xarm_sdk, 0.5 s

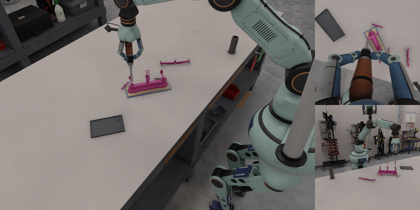R 598 172 240, 2 2 -100, -11 -99 -2, 22, tips 0 -25 145, 15 7 144, -14 6 144. Base. Camera -13 787 836, 42 -55 -73, -80 -60 -1
arm.set_servo_cartesian([598.5, 172.3, 239.8, -178.8, -0.9, -6.5])
arm.set_gripper_position(130)
arm.move_thumb(0.0, -25.0, 145.0)
arm.move_index(14.5, 6.7, 143.7)
arm.move_middle(-14.2, 6.4, 143.6)
base.move(0.0, 0.0, 0.0)

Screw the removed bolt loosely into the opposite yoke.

arm.set_servo_cartesian([597.5, 171.8, 237.8, -178.2, 0.3, -42.0])
arm.set_gripper_position(44)
arm.move_thumb(0.0, 5.0, 128.0)
arm.move_index(-9.4, -12.3, 124.7)
arm.move_middle(7.8, -13.1, 124.6)
